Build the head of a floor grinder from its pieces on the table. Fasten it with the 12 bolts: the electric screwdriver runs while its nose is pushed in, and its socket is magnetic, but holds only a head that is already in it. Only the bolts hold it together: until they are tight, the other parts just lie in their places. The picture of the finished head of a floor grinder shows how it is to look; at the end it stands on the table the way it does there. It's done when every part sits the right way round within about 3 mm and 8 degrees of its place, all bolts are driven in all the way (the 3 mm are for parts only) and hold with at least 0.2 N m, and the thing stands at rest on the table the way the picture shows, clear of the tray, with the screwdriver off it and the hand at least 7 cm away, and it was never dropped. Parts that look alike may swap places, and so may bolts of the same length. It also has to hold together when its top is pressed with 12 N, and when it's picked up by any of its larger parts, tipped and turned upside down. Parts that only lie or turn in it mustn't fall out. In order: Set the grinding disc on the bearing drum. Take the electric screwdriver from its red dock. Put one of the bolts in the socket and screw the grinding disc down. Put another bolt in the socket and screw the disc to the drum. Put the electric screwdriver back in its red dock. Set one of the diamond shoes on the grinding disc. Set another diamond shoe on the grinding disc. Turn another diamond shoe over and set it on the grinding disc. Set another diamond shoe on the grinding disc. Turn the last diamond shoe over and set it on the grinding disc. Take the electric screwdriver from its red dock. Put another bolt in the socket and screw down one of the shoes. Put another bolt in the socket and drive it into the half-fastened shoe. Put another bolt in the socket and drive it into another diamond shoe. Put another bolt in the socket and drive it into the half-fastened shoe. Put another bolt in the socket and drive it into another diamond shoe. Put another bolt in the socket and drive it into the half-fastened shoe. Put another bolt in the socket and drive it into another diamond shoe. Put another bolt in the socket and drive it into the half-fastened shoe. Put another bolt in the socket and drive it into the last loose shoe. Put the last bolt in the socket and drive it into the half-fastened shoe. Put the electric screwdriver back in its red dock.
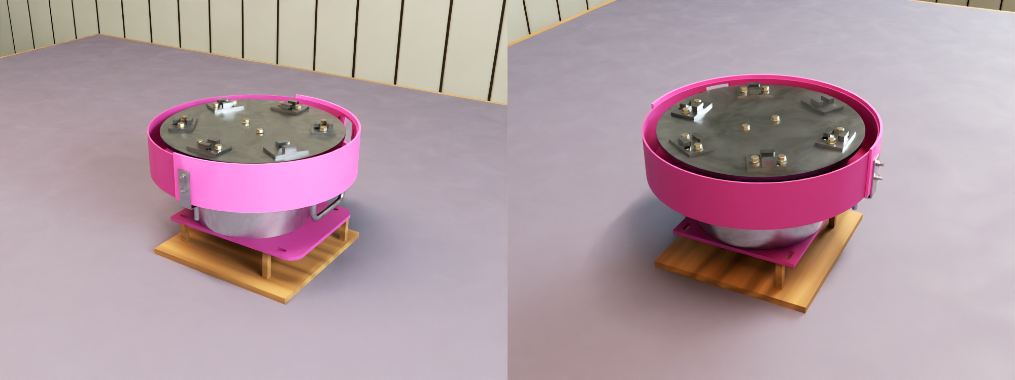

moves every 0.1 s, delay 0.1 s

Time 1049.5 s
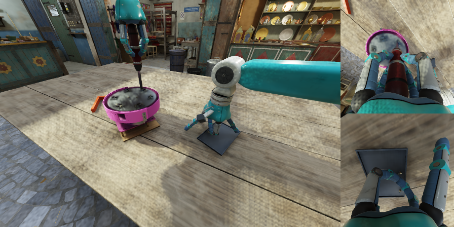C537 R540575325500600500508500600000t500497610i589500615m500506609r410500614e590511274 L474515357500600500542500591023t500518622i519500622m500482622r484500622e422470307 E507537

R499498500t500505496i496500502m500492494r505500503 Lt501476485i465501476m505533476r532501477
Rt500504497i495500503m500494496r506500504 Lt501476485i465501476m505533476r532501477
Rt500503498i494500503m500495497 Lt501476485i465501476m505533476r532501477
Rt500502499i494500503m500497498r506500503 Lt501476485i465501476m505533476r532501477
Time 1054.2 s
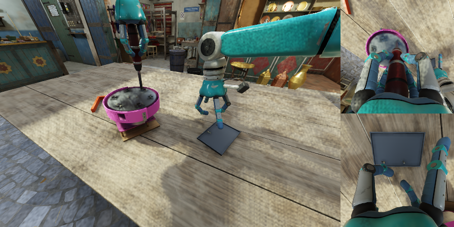C537 R540562333513598484401514503024t500481611i591500613m500518611r403500608e576495285 L474515357500600500542500591023t500518622i519500622m500482622r484500622e422470307 E507537

Lt501476485i465501476m505533477r532502477
Lt501476485i465501476m505533477r532502477
Lt501476485i465501476m505533477r532502477
Lt501476485i465501475m505533476r532502477
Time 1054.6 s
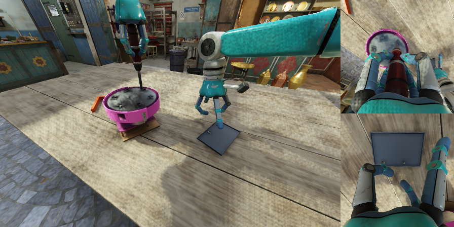C537 R540562333513598484401514503024t500481611i591500613m500518611r403500608e576495285 L474515357500600500542500591023t500518622i519500622m500482622r484500622e422470307 E507537

Lt501476485i465501475m505533476r532502477
Lt501476485i465501476m505533477r532502477
Lt501476485i465502476m505533477r532502477
Lt501476485i465502476m505533477r532502477
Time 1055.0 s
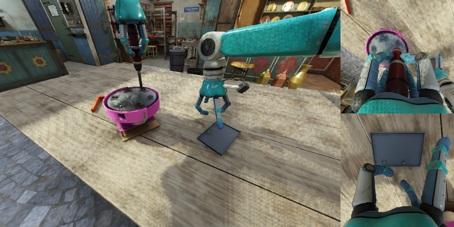C537 R540562333513598484401514503024t500481611i591500613m500518611r403500608e576495285 L474515357500600500542500591023t500518622i519500622m500482622r484500622e422470307 E507537

Lt501476485i465502476m505533477r532502477
Lt501476485i465502476m505533477r532502477
Lt501476485i465502476m505533477r532502477
Lt501476485i465502475m505533476r532502477
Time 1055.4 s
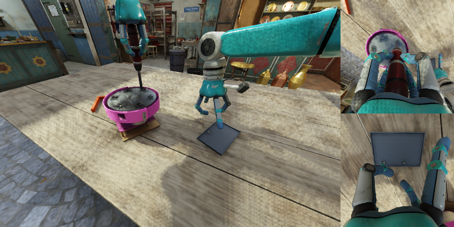C537 R540562333513598484401514503024t500481611i591500613m500518611r403500608e576495285 L474515357500600500542500591023t500518622i519500622m500482622r484500622e422470307 E507537

Lt501476485i465502475m505533476r532502477
Lt501476485i465502476m505533477r532502477
Lt501476485i465502476m505533477r532502477
Lt501476485i465502476m505533477r532502477
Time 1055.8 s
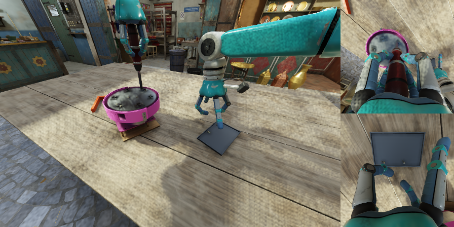C537 R540562333513598484401514503024t500481611i591500613m500518611r403500608e576495285 L474515357500600500542500591023t500518622i519500622m500482622r484500622e422470307 E507537

Lt501476485i465502476m505533477r532502477
Lt501476485i465502476m505533477r532502477
Lt501476485i465502475m505533476r532502477
Lt501476485i465502475m505533476r532502477
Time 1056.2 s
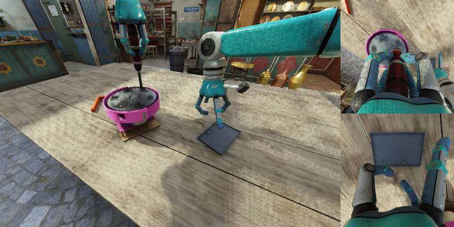C537 R540562333513598484401514503024t500481611i591500613m500518611r403500608e576495285 L474515357500600500542500591023t500518622i519500622m500482622r484500622e422470307 E507537

Lt501476485i465502476m505533477r532502477
Lt501476485i465502476m505532477r532502477
Lt501476485i465502476m505533477r532502477
Lt501476485i465502476m505533477r532502477
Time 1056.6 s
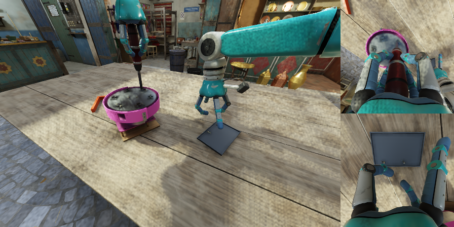C537 R540562333513598484401514503024t500481611i591500613m500518611r403500608e576495285 L474515357500600500542500591023t500518622i519500622m500482622r484500622e422470307 E507537

Lt501476485i465502476m505533477r532502477
Lt501476485i465502475m505533476r532502477
Lt501476485i465502475m505533476r532502477
Lt501476485i465502476m505532477r532502477
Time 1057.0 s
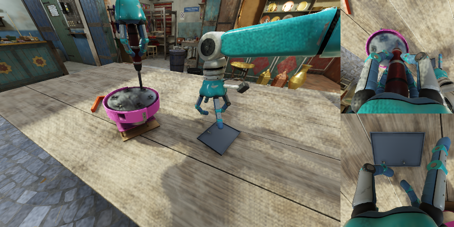C537 R540562333513598484401514503024t500481611i591500613m500518611r403500608e576495285 L474515357500600500542500591023t500518622i519500622m500482622r484500622e422470307 E507537

R500499499501505499500 Lt501476485i465502476m505532477r532502477
R501499498503511499500t500502500i505500495m500499500 Lt501476485i465502476m505532477r532502477
R501501496505522498500t500503499i505500496m500497499r501500501 Lt501476485i465502476m505533477r532502477
R500502495507534498500t500505498i502500498m500494497r503500503e512504497 Lt501476485i465502475m505533476r532502477
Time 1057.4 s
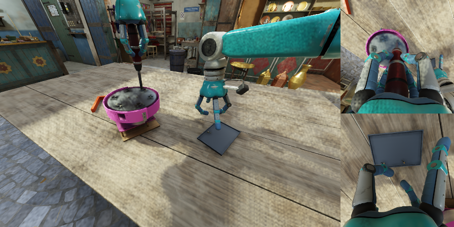C537 R540562332513598485402515516023t500482611i592500613m500518611r403500608e577495285 L474515357500600500542500591023t500518622i519500622m500482622r484500622e422470307 E507537

R499504494508543498500t500506496i498500501m500491495r506500505 Lt501476485i465502476m505533477r532502477
R500505494508548498500t500506496i495500504m500491495r506500505 Lt501476485i465502476m505532477r532502477
R500505494508551498500t500504498i495500504r506500505 Lt501476485i465502476m505532477r532502477
R500504494508551499500t500503499i495500504m500495498r505500504 Lt501476485i465502476m505532477r532502477
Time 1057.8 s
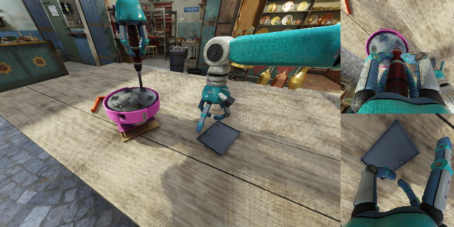C537 R540565330507599491442511581006t500489607i590500614m500509606r409500613e584501281 L474516357500600500542500591023t500518622i519500622m500482622r484500622e421471307 E507537

R501504494507551500500t500502500i494500504m500497500r505500504e515512492 Lt501476485i465502476m505533477r532502477
R501504494506551501500t500503500i495500503m500497500r505500503 Lt501476485i465502475m505533476r532502477
R501506495505546502500i496500503r503500502 Lt501476485i465502476m505532477r532502477
R499508495504539502500t500502500i496500502m500498500 Lt501476485i465502476m505532477r532502477
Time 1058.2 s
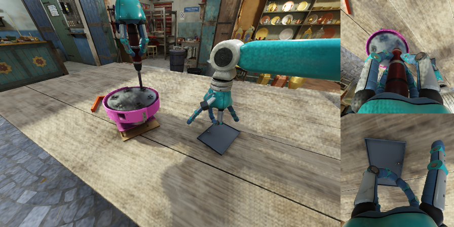C537 R540567327502600497505503600000t500492607i584500618m500506606r415500617e589504279 L474515357500600500542500591023t500518622i519500622m500482622r484500622e422470307 E507537

R500508496503527501500t500496504i512500491m500506506r488500491 Lt501476485i465502476m505532477r532502477
R500507497501515501500t500496504i513500490 Lt501476485i465502476m505532477r532502477
R500504498500507500500m500506504 Lt501476485i465502476m505532477r532502477
Rr497500497 Lt501476485i465502476m505532477r532502477
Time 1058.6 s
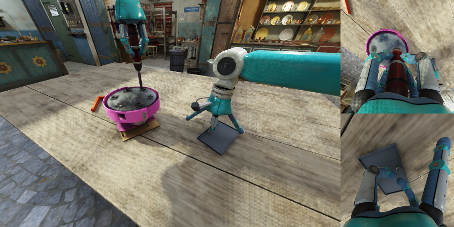C537 R540571326500600500539500592007t500489611i593500611m500509611r406500611e591510275 L474515357500600500542500591023t500518622i519500622m500482622r484500622e422470307 E507537

R500499499500500500500r498500498 Lt501476485i465502476m505532477r532502477
Rr498500498 Lt501476486i465502476m505532477r532502477
Rr498500498 Lt501476486i465502476m505532477r532502477
Lt501476485i465502476m505532477r532502477
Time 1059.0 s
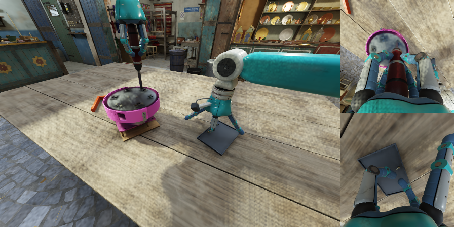C537 R540571326500600500540500592009t500489611i596500609m500511611r406500611e591510275 L474515357500600500542500591023t500519622i519500622m500482622r484500622e422470307 E507537

Lt501476485i465502476m505532477r532502477
Lt501476485i465502476m505532477r532502477
Rr498500498 Lt501476485i465502476m505532477r532502477
Lt501476485i465502476m505532477r532502477
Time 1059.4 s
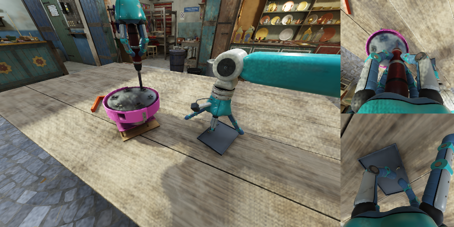C537 R540571326500600500540500592009t500489611i596500609m500511611r407500612e591510275 L474515357500600500542500591023t500519622i519500622m500482622r484500622e422470307 E507537

Lt501476485i465502476m505532477r532502477
Rr498500498 Lt501476485i465502476m505532477r532502477
Lt501476485i465502476m505532477r532502477
Rr496500496 Lt501476485i465502476m505532477r532502477
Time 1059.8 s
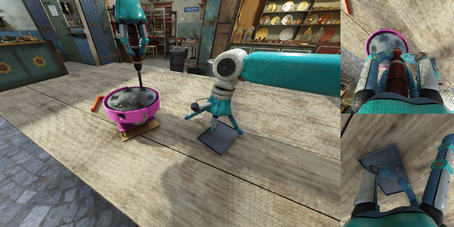C537 R540571326500600500540500592009t500489611i596500609m500511611r408500612e591510275 L474515357500600500542500591023t500519622i519500622m500482622r484500622e422470307 E507537

Lt501476485i465502476m505532477r532502477
Lt501476485i465502476m505532477r532502477
Lt501476485i465502476m505532477r532502477
Lt501476485i465502476m505532477r532502477
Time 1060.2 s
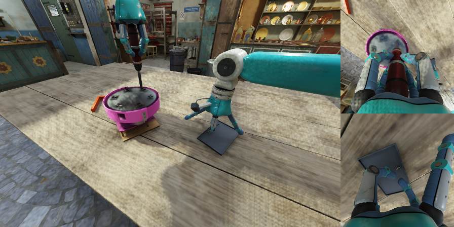C537 R540571326500600500540500592009t500489611i596500609m500511611r408500612e591510275 L474515357500600500542500591023t500519622i519500622m500482622r484500622e422470307 E507537

Lt501476485i465502476m505532477r532502477
Lt501476485i465502476m505532477r532502477
Lt501476485i465502476m505532477r532502477
Lt501476485i465502476m505532477r532502477
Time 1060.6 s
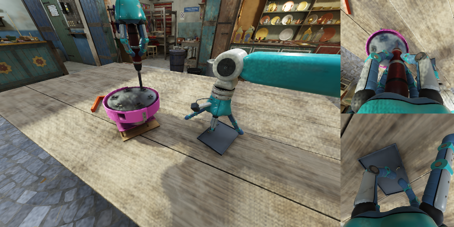C537 R540571326500600500540500592009t500489611i596500609m500511611r408500612e591510275 L474515357500600500542500591023t500519622i519500622m500482622r484500622e422470307 E507537

Lt501476485i465502476m505532477r532502477
R499500500 Lt501476485i465502476m505532477r532502477
R499503500 Lt501476485i465502476m505532477r532502477
R499507499 Lt501476485i465502476m505532477r532502477
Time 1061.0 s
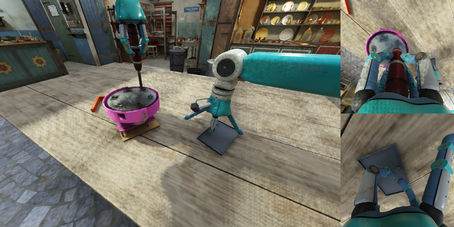C537 R540572326500600500540500592009t500489611i596500609m500511611r408500612e591510275 L474515357500600500542500591023t500519622i519500622m500482622r484500622e422470307 E507537

R499509499 Lt501476485i465502475m505532477r532502477
R499509500 Lt501476485i465502475m505532477r532502477
R500507500 Lt501476485i465502476m505532477r532502477
R500505500 Lt501476485i465502476m505532477r532502477
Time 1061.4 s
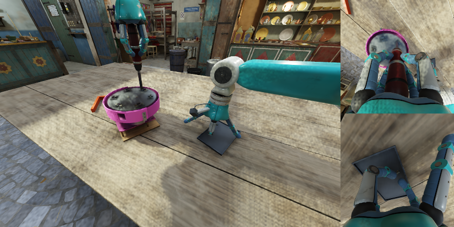C537 R540576326500600500540500592009t500489611i596500609m500511611r408500612e589512274 L474515357500600500542500591023t500519622i519500622m500482622r484500622e422470307 E507537

R500505500 Lt501476485i465502476m505532477r532502477
R500504500 Lt501476485i465502476m505532477r532502477
R499503500 Lt501476485i465502475m505532477r532502477
R499502500 Lt501476485i465502475m505532477r532502477
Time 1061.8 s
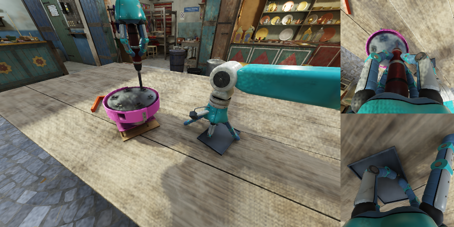C537 R540579326500600500540500592009t500489611i596500609m500511611r408500612e588513274 L474515357500600500542500591023t500519622i519500622m500482622r484500622e422470307 E507537

R500503500r496500496 Lt501476485i465502476m505532477r532502477
R500504500r496500496 Lt501476485i465502476m505532477r532502477
Rr496500496 Lt501476485i465502476m505532477r532502477
Rt500502501m500499501 Lt501476485i465502475m505532477r532502477
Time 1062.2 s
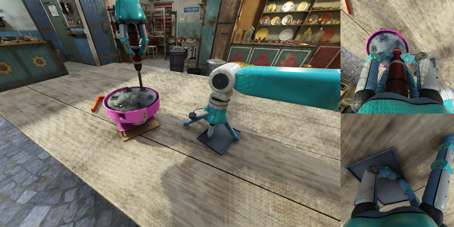C537 R540580326500600500540500592009t500489611i596500609m500511610r406500611e588513274 L474515357500600500542500591023t500519622i519500622m500482622r484500622e422471307 E507537

Rt500504501m500496501r497500497 Lt501476485i465502475m505532477r532502477
L499505499t501476485i465502476m505532477r532502477
Rt500504500m500496500r498500498 Lt501476485i465502476m505532477r532502477
Rt500504500m500496500 Lt501476485i465502476m505532477r532502477
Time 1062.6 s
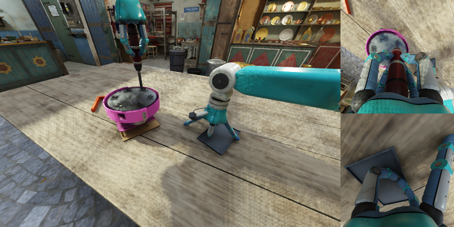C537 R540580326500600501540499592002t500493611i596500609m500508611r406500611e588513274 L474515357500600500542500591023t500519622i519500622m500482622r484500622e421471307 E507537

Rm500496501 Lt501476485i465502476m505532477r532502477
Rt500501500m500498499 Lt501476485i465502476m505532477r532502477
R499499498t500502498i498500502m500495496r499500500 Lt501476485i465502476m505532477r532502477
R499494498i497500503r501500501 Lt501476485i465502476m505532477r532502477
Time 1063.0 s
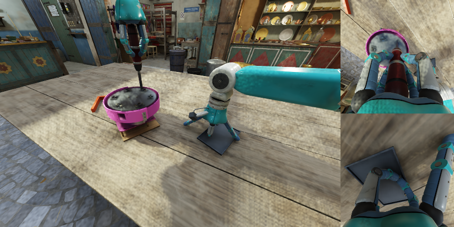C537 R540580326500600501540499592000t500495611i596500609m500507611r406500611e588513274 L474515357500600500542500591023t500519622i519500622m500482622r484500622e421471307 E507537

R499487499t500503498i496500503m500494497r502500501 Lt501476485i465502476m505532477r532502477
R499482500t500504497i496500503m500494496r503500502 Lt501476485i465502476m505532477r532502477
R499486500i497500503m500493495r504500503 Lt501476485i465502476m505532477r532502477
R500493500t500505496i495500504m500492494r505500504 Lt501476485i465502475m505532477r532502477
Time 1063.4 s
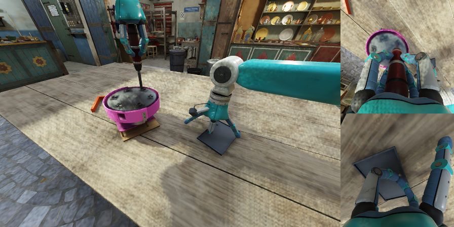C537 R539575326500600500540500592000t500495611i591500612m500506611r409500613e589512274 L474515357500600500542500591023t500519622i519500622m500482622r484500622e421471307 E507537

Rt500506496i495500504r506500504 Lt501476485i465502475m505532477r532502477
Rt500506495i495500504m500491493r506500504 Lt501476485i465502476m505532477r532502477
Rt500507495m500490492r505500503 Lt501476485i465502476m505532477r532502477
Rt500507494m500489491r506500503 Lt501476485i465502476m505532477r532502477
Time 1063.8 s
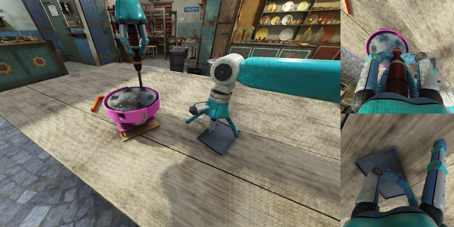C537 R539574326500600500540500592000t500495611i587500616m500506611r415500617e589511274 L474515357500600500542500591023t500519622i519500622m500482622r484500622e421471307 E507537

Rr506500503 Lt501476485i465502476m505532477r532502477
Rr506500503 Lt501476485i465502476m505532477r532502477
Rr505500503 Lt501476485i465502475m505532477r532502477
Ri499500500r504500502 Lt501476485i465502475m505532477r532502477
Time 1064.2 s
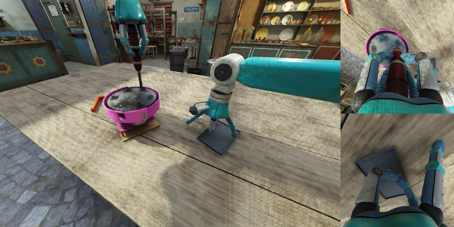C537 R539574326500600500540500592000t500495611i586500617m500506611r421500620e589511274 L474515357500600500542500591023t500519622i519500622m500482622r484500622e421471307 E507537

Lt501476485i465502476m505532477r532502477
Lt501476485i465502476m505532477r532502477
Ri496500502 Lt501476485i465502476m505532477r532502477
Ri494500503 Lt501476485i465502475m505532477r532502477
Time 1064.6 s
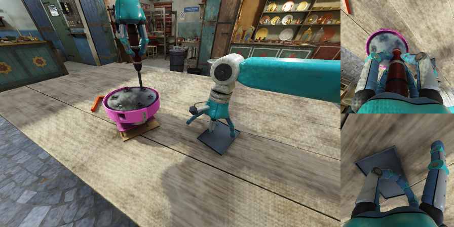C537 R539574326500600500540500592000t500495611i584500618m500506611r424500622e589511274 L474515357500600500542500591023t500519622i519500622m500482622r484500622e421471307 E507537

R500495499 L499503499t501476485i465502475m505532477r532502477
R501489499500500501500i495500503e506494502 L499501499t501476485i465502476m505532477r532502477
R500484498501499503500i496500502 L499496499t501476485i465502476m505532477r532502477
R498481496500499507500 L500490499t501476485i465502475m505532477r532502477
